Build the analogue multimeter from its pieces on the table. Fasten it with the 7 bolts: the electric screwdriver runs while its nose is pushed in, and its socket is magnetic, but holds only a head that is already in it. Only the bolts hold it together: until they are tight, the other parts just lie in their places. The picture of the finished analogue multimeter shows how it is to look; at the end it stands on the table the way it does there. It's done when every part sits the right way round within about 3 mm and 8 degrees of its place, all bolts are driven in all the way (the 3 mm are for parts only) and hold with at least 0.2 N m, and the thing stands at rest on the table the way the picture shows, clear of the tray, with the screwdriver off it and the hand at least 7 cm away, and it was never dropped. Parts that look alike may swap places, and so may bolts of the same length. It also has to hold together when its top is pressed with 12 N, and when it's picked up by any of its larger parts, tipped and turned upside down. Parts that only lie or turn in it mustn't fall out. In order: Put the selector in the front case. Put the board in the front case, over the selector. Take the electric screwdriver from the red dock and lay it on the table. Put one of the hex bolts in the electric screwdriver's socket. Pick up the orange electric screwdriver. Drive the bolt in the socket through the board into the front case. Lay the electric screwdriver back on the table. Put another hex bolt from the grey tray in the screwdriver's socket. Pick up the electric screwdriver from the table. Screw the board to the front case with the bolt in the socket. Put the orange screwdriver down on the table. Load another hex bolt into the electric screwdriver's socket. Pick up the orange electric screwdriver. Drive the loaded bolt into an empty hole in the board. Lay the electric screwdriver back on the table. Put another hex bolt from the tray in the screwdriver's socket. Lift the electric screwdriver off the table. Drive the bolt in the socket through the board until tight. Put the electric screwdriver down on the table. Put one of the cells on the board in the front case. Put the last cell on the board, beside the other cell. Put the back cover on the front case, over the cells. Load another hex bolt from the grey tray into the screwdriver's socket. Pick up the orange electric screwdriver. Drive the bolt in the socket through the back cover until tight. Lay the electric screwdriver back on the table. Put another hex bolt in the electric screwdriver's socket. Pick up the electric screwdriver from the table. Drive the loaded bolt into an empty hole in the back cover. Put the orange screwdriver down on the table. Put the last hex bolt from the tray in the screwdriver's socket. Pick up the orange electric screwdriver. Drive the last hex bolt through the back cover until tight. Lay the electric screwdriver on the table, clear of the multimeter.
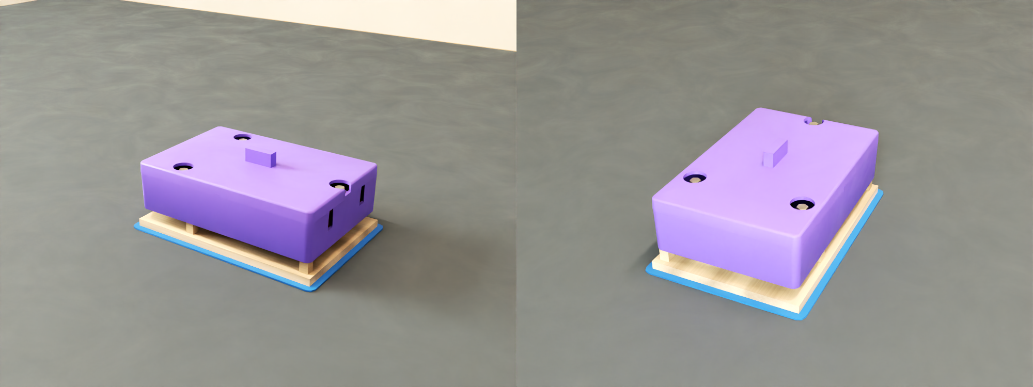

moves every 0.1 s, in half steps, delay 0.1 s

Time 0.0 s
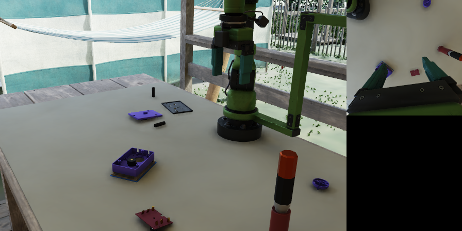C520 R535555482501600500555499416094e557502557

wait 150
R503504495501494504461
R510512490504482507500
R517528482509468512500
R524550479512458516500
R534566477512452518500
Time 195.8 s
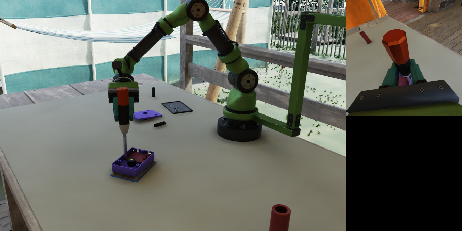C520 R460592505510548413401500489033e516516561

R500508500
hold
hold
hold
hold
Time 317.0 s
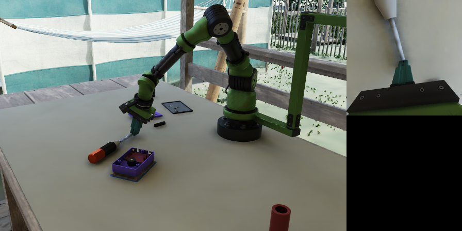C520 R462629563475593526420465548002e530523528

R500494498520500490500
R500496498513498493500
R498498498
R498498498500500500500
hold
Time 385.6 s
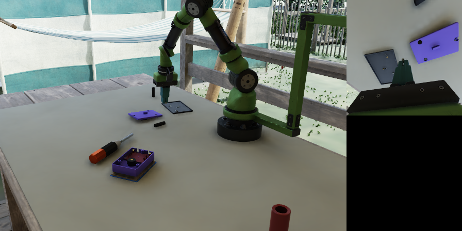C520 R487619625495599509406498467002e520513567

R449496411498546521500
R452498408494546522500e518506431
R454502406492544522500
R459506404492542520500
R465512403490542519500
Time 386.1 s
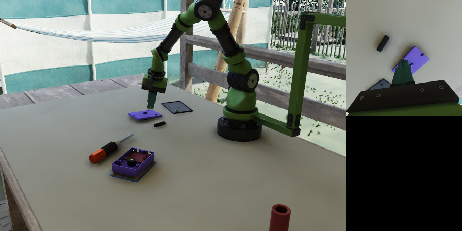C520 R472618598480597513403478512002e527514545

R472518404488540519500
R474522405489538517500
R474528407491532514500
R476534413492526512500
R478532435493520508500
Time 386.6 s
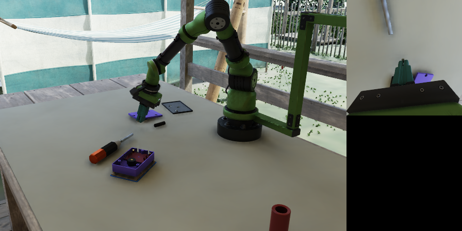C520 R465623575470595513416468543002e531520531

R481526459497512505500
R489514478
hold
R500500500498500500500
hold
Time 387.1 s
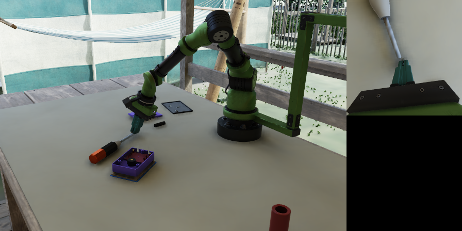C520 R461629565468594513422466552002e531526524

R500500500
hold
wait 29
R502500498
R505500493
R504500491502498498500
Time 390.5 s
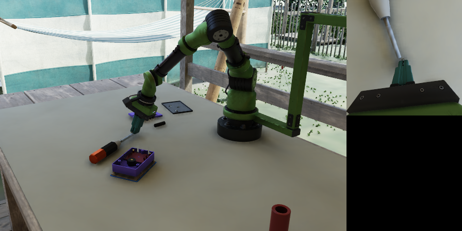C520 R462629565468594513422466553002e531526524

R502500491
R501500494500500500500
R499500496
R499502496502500500500
R499502496504500497500
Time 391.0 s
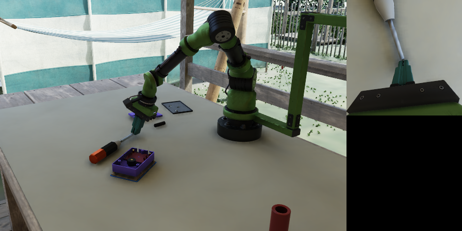C520 R462629563468594513422466552002e532527522

R500502498505500497500
R498500498505500497500
R500502498506500499500
R499502496505500497500
R499504496505498497500
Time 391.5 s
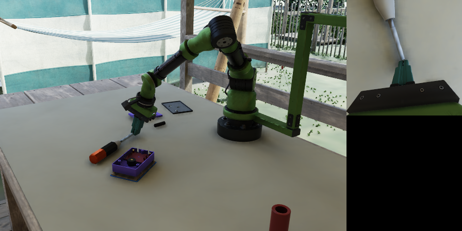C520 R462629563471594518421466551002e533530519

R499502496505498497500
R499500496507500496500
R499498496513500493500
R499498496518498490500
R499496494520500490500
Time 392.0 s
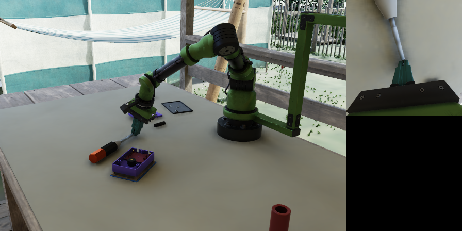C520 R462629563475593526419465548002e534536513

R499496494515500493500
R499498496507500496500
hold
hold
hold
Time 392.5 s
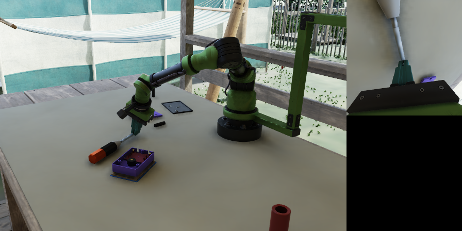C520 R463628562480591537417464544002e536543508

hold
R498502498497498496507
R497504496491498486500
R499504494484500475500
R499502494483500469500
R497500496483500467500
R495502497481500467500
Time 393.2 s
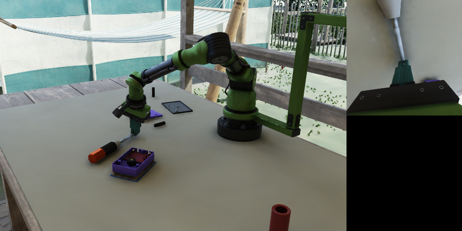C520 R463629562495595530413482546002e528540514

R497502496481500469500
R497500495481500469500
R499498496481500469500
R500500500483500467500
R500500500483500467500
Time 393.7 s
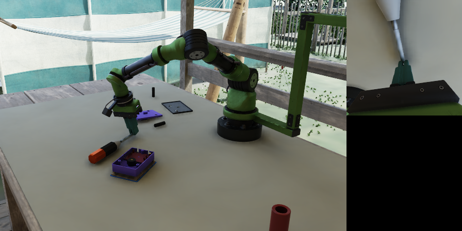C520 R462628562524596514412515546002e513540526

R500500500483500469500
R500500500482500471500
R500500500483500469500
R500500498483500469500
R500500498483500469500
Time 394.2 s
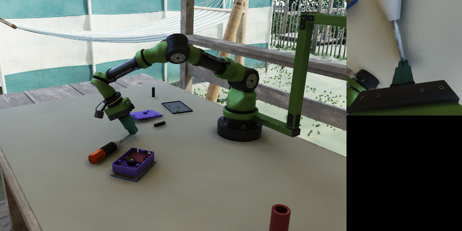C520 R462628561554584499423550540002e497548542

R500502498483500469500
R500500498483500467500
R500500498484502471500
R499500496490502484500
R499500494
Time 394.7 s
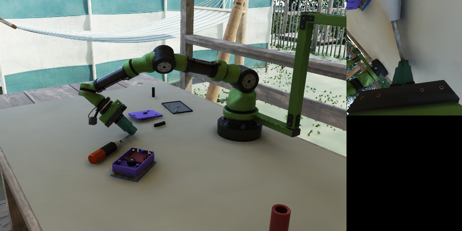C520 R462628561574566489439573531002e489558554

hold
hold
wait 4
R499500496504500507500
R499500496510500520500
R499500494514502530514
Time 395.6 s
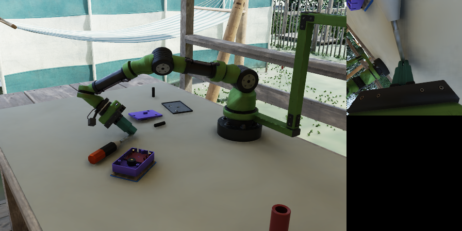C520 R462628561575566489440574531002e489558554

R497500496515502534507
R497500496512500528516
R498500500507500515500
hold
R500500500
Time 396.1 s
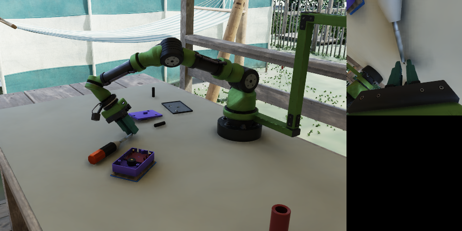C520 R462628561558581496426555539016e496549542

hold
hold
hold
hold
hold
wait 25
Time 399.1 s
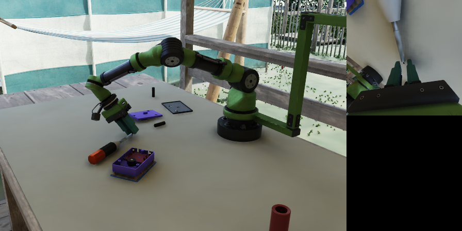C520 R462628561558581496426555539018e496549542

hold
hold
hold
hold
hold
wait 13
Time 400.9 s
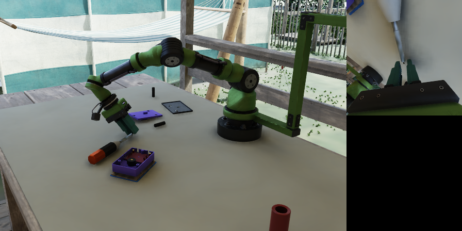C520 R462628561558581496426555539018e496549542

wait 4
R500498500
R492488500
R482476500
R478470494505500503500
R480468484511498506532
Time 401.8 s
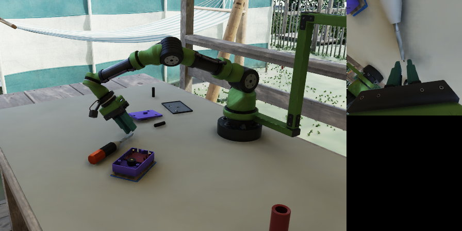C520 R459625561558582496425554539018e496549544

R473472461522496510500
R463480438532494516500
R461488422537494523500
R463494414541494528500
R467500411537494531500
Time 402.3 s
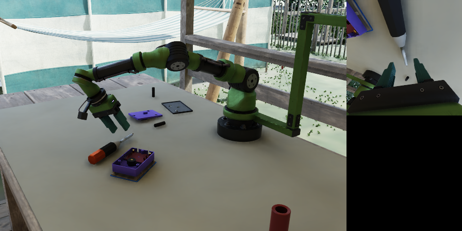C520 R451619546545587521418532547050e500551534

R470502416533496530500
R477506431523496524500
R485508448516496519500
R492506473508498511500
R498502490503500504500
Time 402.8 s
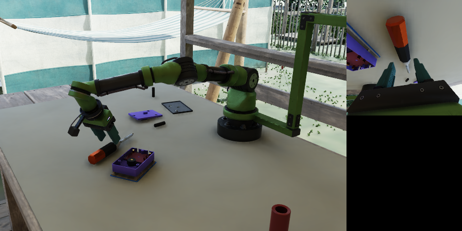C520 R445621527524587544412500547050e506561521

R498500500
hold
hold
hold
hold
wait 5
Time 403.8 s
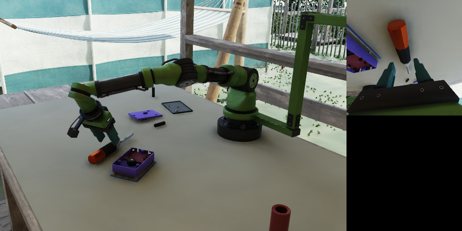C520 R445621527524587544412500548050e506561522

hold
hold
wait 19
R498508502
R498522502
R498532502
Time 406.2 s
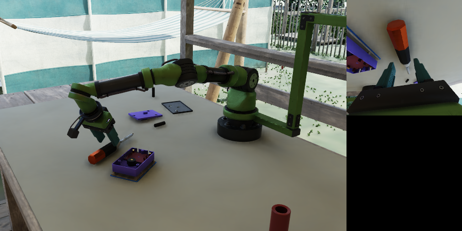C520 R444622528524587544412500548050e505561522

R498534502
R498532502
R498530502
R500520500
R500508500
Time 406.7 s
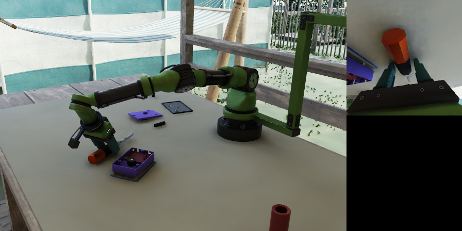C520 R444630528524586544412500548050e504565521

hold
R500500500500500500460
R500500500500500500460
R500500500500500500460
hold
R500500500500500500464
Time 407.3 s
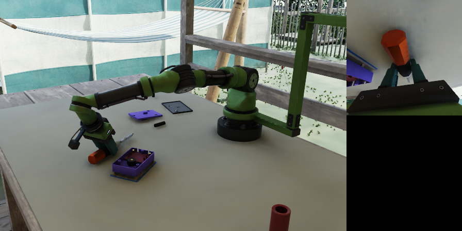C520 R444631528524587544412500548033e505566521

R500502500
hold
hold
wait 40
R502488500498500498500
R504466499495498497500e507480496
